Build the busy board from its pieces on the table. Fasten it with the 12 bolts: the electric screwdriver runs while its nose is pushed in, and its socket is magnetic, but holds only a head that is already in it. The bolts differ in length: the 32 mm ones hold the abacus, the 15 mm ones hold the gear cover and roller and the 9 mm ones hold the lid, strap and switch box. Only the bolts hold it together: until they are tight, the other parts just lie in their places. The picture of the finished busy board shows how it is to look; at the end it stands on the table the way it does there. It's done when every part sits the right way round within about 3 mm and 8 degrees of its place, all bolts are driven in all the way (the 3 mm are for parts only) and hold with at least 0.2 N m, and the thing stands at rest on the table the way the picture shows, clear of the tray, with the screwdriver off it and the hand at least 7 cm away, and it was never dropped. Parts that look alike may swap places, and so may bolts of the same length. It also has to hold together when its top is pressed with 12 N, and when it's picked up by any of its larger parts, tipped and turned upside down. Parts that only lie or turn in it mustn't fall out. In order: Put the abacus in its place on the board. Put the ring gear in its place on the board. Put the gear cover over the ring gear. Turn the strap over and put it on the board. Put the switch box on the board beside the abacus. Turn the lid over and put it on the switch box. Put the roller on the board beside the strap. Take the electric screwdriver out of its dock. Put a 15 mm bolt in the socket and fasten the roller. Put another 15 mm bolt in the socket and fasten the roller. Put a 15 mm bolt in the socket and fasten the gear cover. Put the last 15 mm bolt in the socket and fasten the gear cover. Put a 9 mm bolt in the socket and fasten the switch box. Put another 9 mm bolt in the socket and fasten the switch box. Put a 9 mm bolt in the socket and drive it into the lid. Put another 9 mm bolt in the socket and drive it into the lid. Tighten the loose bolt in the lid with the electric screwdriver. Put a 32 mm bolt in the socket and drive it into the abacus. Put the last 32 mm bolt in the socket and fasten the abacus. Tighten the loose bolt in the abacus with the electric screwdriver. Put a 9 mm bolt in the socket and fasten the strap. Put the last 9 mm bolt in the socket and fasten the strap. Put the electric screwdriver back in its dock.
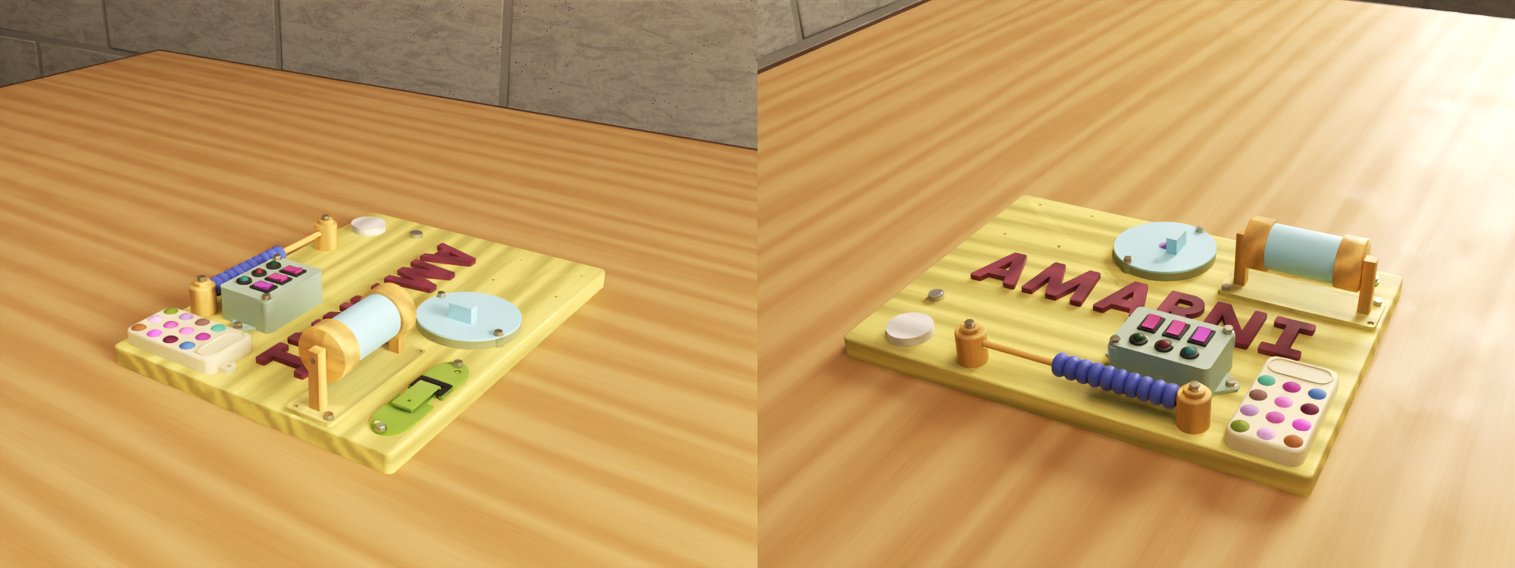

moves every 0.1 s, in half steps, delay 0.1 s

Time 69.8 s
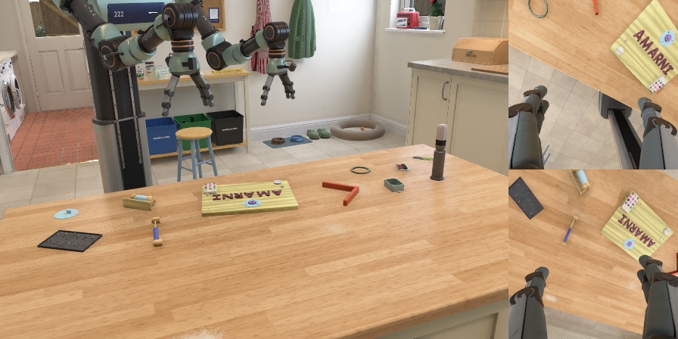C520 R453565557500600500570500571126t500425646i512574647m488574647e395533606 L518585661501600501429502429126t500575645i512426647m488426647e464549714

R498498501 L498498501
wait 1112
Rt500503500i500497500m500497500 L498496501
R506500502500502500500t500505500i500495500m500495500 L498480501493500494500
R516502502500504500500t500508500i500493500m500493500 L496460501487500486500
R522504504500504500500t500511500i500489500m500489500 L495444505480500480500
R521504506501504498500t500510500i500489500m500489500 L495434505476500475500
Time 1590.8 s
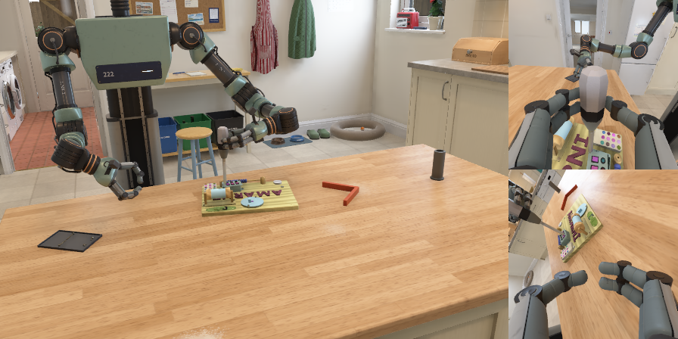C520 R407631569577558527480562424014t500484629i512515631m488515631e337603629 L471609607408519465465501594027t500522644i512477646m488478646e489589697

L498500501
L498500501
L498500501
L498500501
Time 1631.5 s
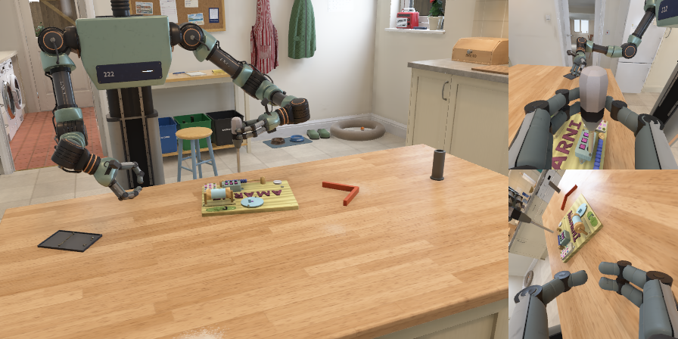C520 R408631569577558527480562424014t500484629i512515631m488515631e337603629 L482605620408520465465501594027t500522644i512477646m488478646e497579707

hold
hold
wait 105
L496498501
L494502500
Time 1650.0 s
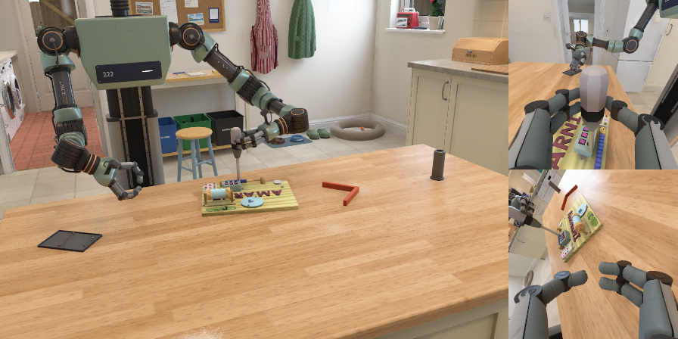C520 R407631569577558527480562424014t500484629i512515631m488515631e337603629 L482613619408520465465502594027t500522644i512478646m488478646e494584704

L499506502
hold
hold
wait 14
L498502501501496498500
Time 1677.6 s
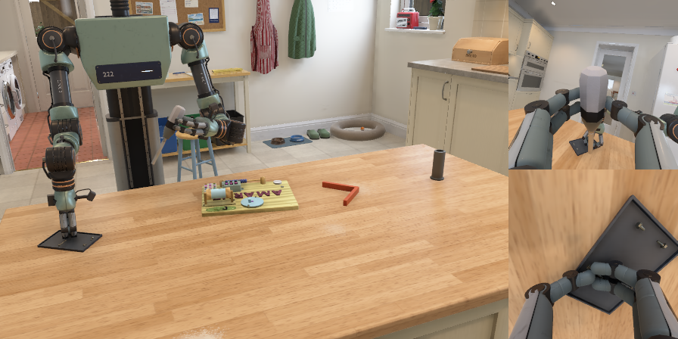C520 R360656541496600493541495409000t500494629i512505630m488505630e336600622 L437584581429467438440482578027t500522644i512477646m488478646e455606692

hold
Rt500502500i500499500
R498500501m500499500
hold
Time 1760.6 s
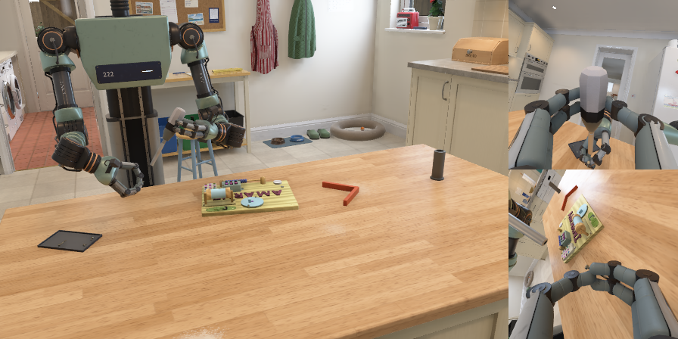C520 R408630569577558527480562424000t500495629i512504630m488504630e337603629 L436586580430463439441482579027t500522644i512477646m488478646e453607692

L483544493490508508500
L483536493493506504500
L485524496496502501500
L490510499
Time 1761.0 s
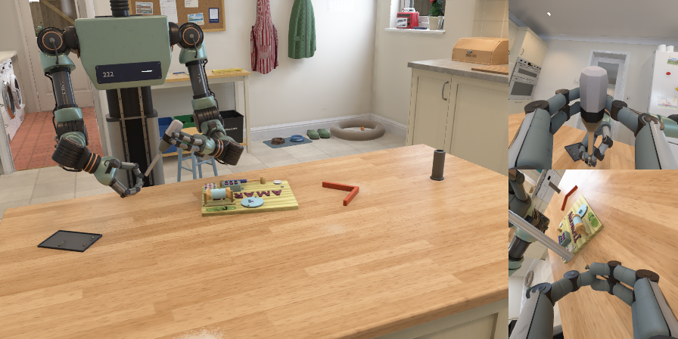C520 R408630569577558527480562424000t500495629i512504630m488504630e337603629 L433595579429456444445484582027t500522644i512478646m488478646e449607685

hold
hold
L499498502
hold
hold
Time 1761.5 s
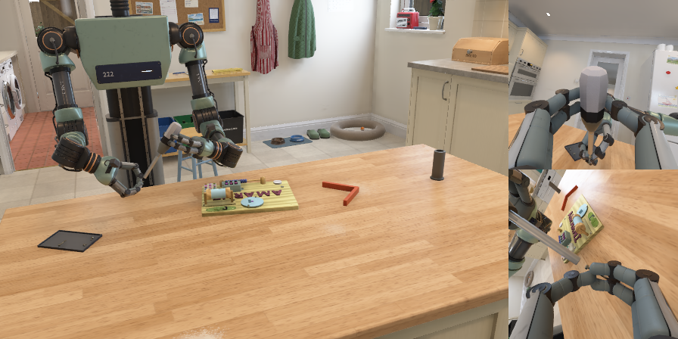C520 R408630569577558527480562424000t500495629i512504630m488504630e337603629 L433596579429456444445485582027t500522644i512478646m488478646e448607684

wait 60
L497498503
L497500503
L499502504
L499502502
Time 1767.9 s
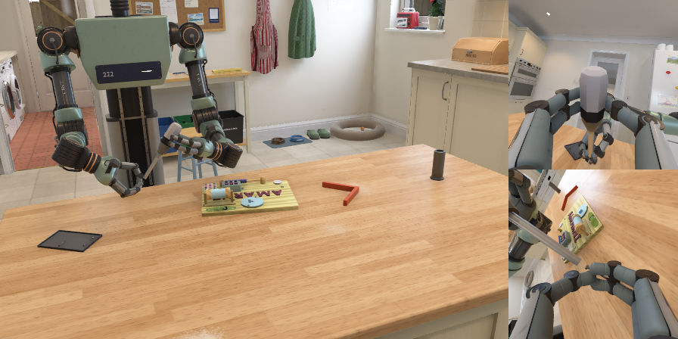C520 R408630569577558527480562424000t500495629i512504630m488504630e337603629 L432596579429456444445485582027t500522644i512478646m488478646e448607684

L498500501
L496500501
L496502501
hold
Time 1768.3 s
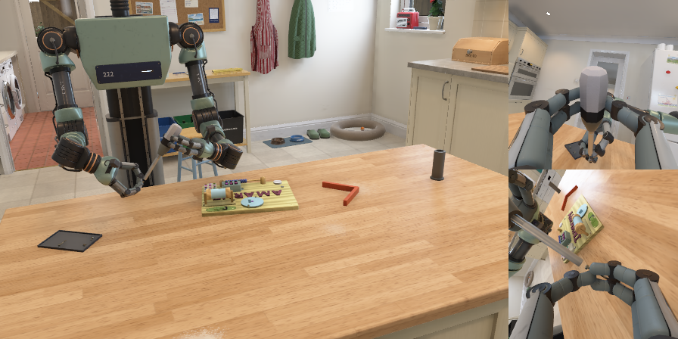C520 R408630569577558527480562424000t500495629i512504630m488504630e337603629 L432597579429456444445485582027t500522644i512478646m488478646e448607684

L496500501
L496500501
L496500501
L496500501
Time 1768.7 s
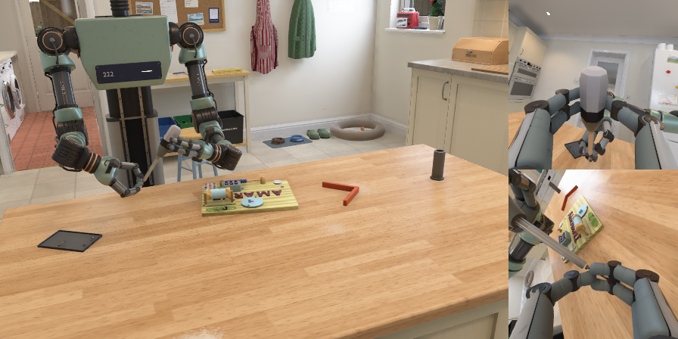C520 R408630569577558527480562424000t500495629i512504630m488504630e337603629 L432598579429456444445485582027t500522644i512478646m488478646e448607684

L496500501
L498500501
L498500501
hold
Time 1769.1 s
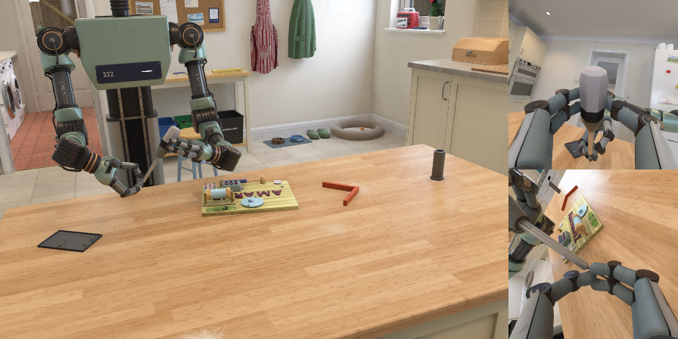C520 R408630569577558527480562424000t500495629i512504630m488503630e337603629 L431599578429456444445485582027t500522644i512478646m488478646e447607684

L496500501
hold
hold
R499496502
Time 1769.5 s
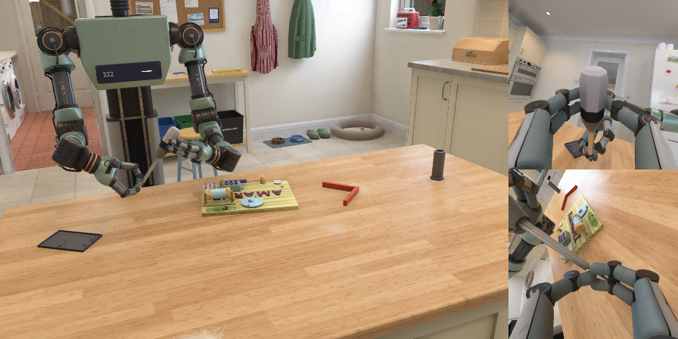C520 R408630569577558527480562424000t500495629i512504630m488503630e337603629 L431599578429456444445485582027t500522644i512478646m488478646e447607683

L501494504
L503492505
L503490503
L503490503
hold
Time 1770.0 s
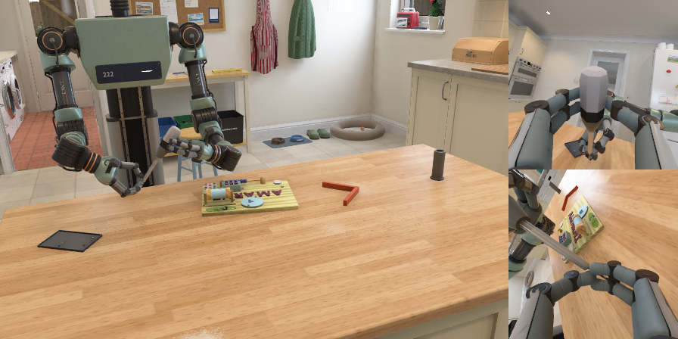C520 R408630569577558527480562424000t500495629i512504630m488503630e337603629 L431599579429457444445485582027t500522644i512478646m488478646e447607684

hold
L498496501
hold
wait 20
L503488503
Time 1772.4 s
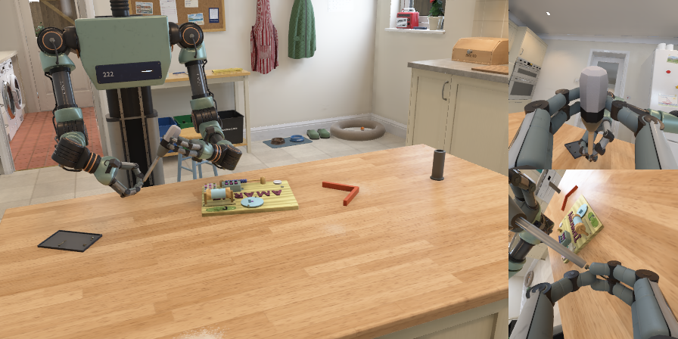C520 R408630569577558527480562424000t500495629i512504630m488503630e337603629 L432598579429456444445485582027t500522644i512478646m488478646e448607684

L511480507
L516472509
L520468510
L518468509
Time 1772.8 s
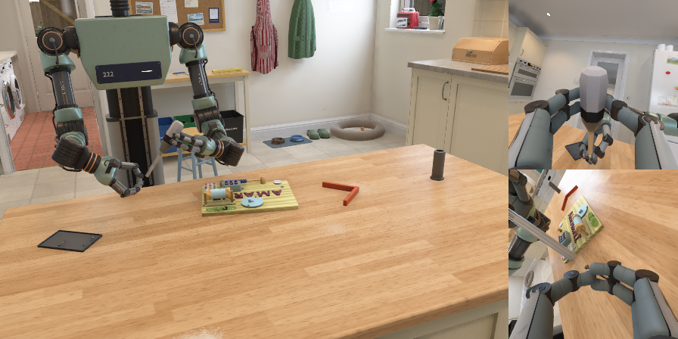C520 R408630569577558527480562424000t500495629i512504630m488503630e337603629 L435594580429457444445485582027t500522644i512478646m488478646e450607685

L512474507499500502500
L507484506
L501492502
hold
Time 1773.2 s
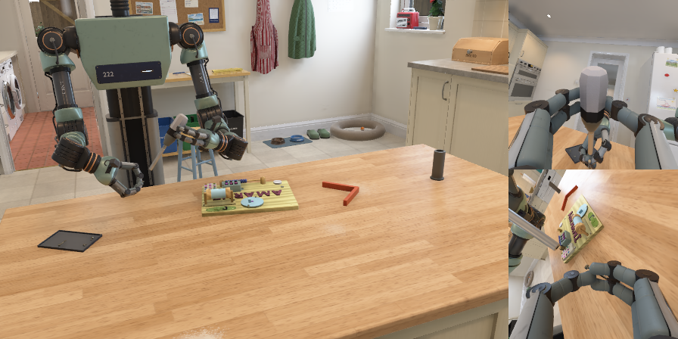C520 R408630569577558527480562424000t500495629i512504630m488503630e337603629 L437590581429456444445485582027t500522644i512478646m488478646e453606687

hold
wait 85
L496498501
L486502498499502496500
L478508496496502493500
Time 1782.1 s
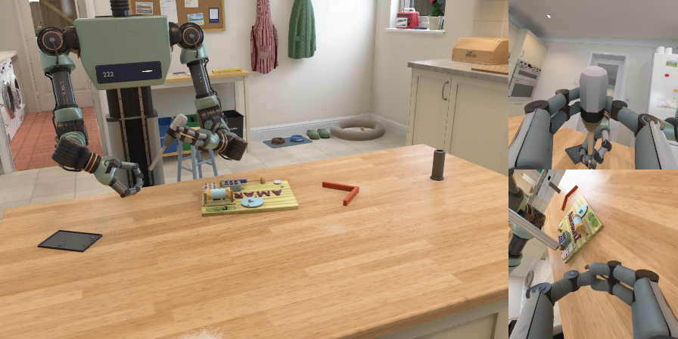C520 R408630569577558527480562424000t500495629i512504630m488503630e337603629 L437590580429456445445485582027t500522644i512478646m488478646e452606687

L472512495496502493500
L472512495497502495500
L480512497
L488510499
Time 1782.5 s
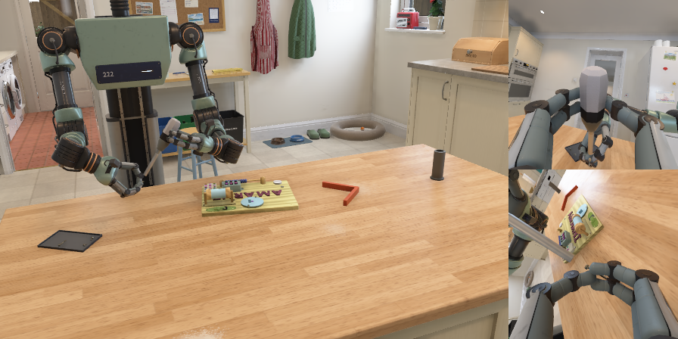C520 R408630569577558527480562424000t500495629i512504630m488503630e337603629 L431593579426458447446489583027t500522644i512478646m488478646e449607684

hold
hold
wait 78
L499498504
L499500504
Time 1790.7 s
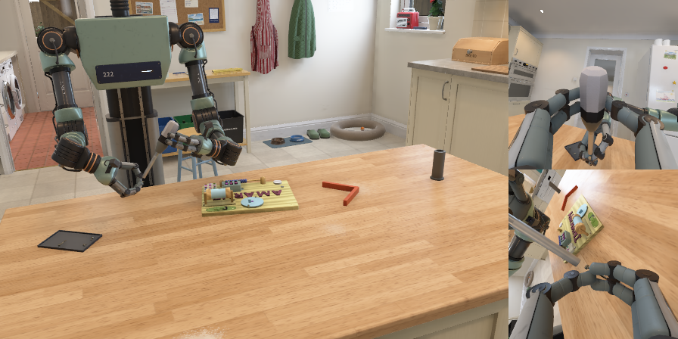C520 R408630569577558527480562424000t500495629i512504630m488503630e337603629 L431595579426458447446489583027t500522644i512478646m488478646e448607683

L501502504
L501502502
L499502502
L499500502
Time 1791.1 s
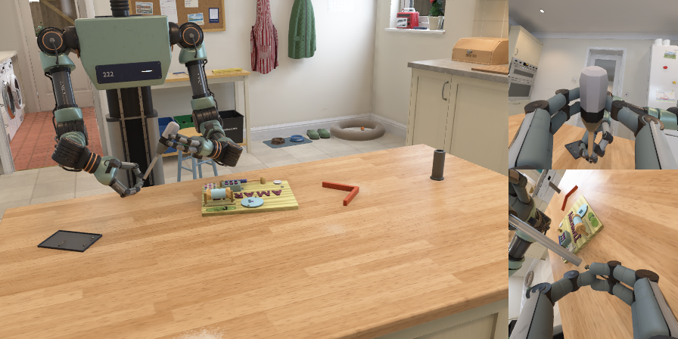C520 R408630569577558527480562424000t500495629i512504630m488503630e337603629 L431596579426458447446489583027t500522644i512478646m488478646e448607684

L497500503
L497500503
L496502501
L496502501
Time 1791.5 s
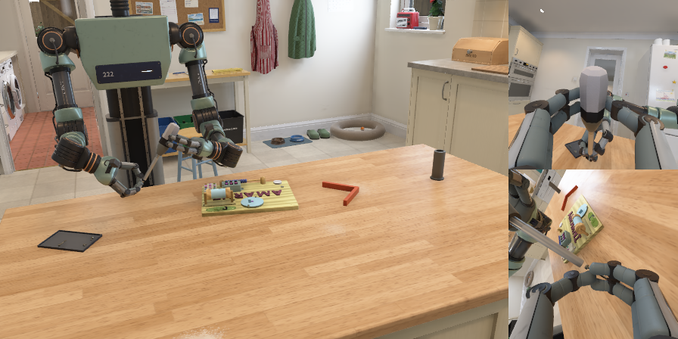C520 R408630569577558527480562424000t500495629i512504630m488503630e337603629 L431597579426458447446489583027t500522644i512478646m488478646e448607684

L496500501
L496500501
L496500501
L496500501
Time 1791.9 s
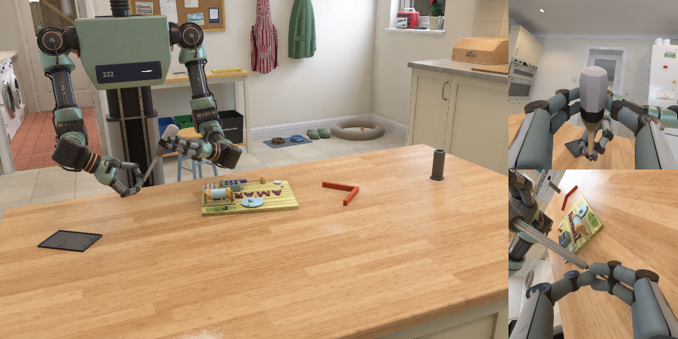C520 R408630569577558527480562424000t500495629i512504630m488503630e337603629 L430598579426458447446489583027t500522644i512478646m488478646e448607683

L498500501
L498500501
L498498501
L496498501
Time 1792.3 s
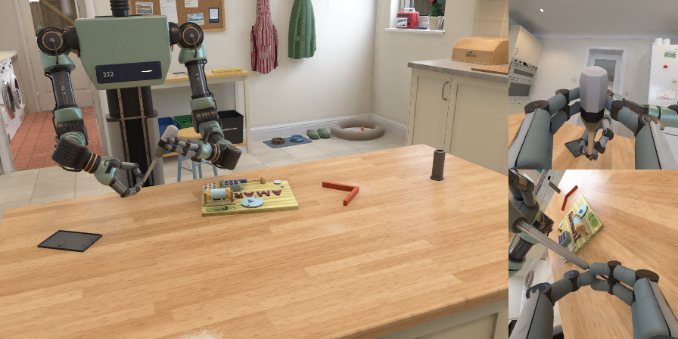C520 R408630569577558527480562424000t500495629i512504630m488503630e337603629 L430598579426458447446489583027t500522644i512478646m488478646e448607683

hold
L498500501
L499498502
L501494502
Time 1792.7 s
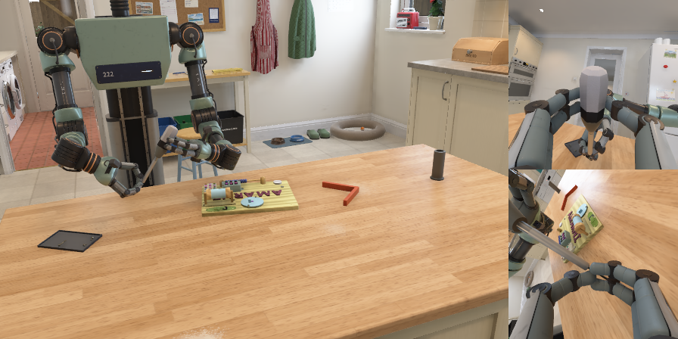C520 R408630569577558527480562424000t500495629i512504630m488503630e337603629 L430598579426458447446489583027t500522644i512478646m488478646e447607683

L501492502
L503490505
Rt500503498 L503490505
hold
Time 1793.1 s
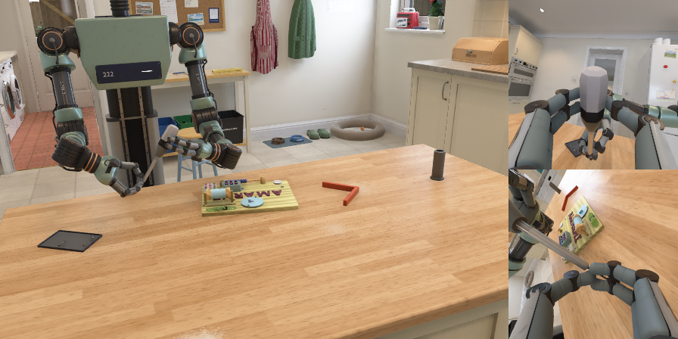C520 R408630569577558527480562424000t500495629i512504630m488503630e337603629 L430598579426458447446489583027t500522644i512478646m488478646e448607683

hold
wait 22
L501492502
L507482504
L512474507
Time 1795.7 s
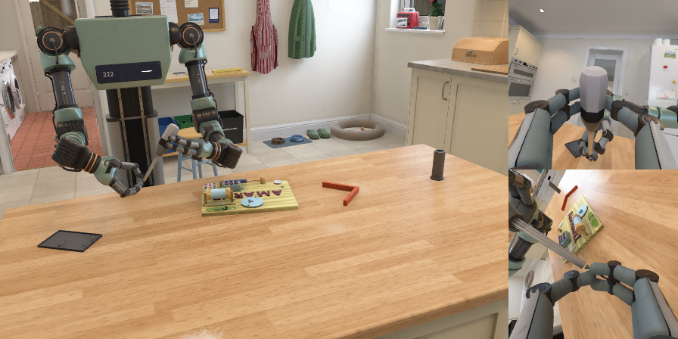C520 R408630569577558527480562424000t500495629i512504630m488503630e337603629 L431597579426458447446489583027t500522644i512478646m488478646e448607683

L516468510
L518468511
L514472508
L509478505
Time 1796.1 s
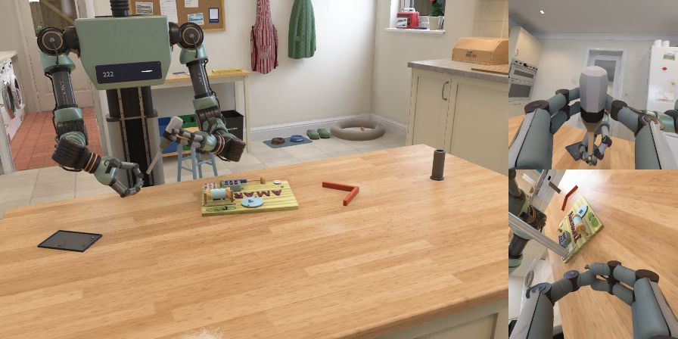C520 R408630569577558527480562424000t500495629i512504630m488503630e337603629 L434591580426458447446489583027t500522644i512478646m488478646e452607686

L503488503
L499494502498500499500
hold
hold
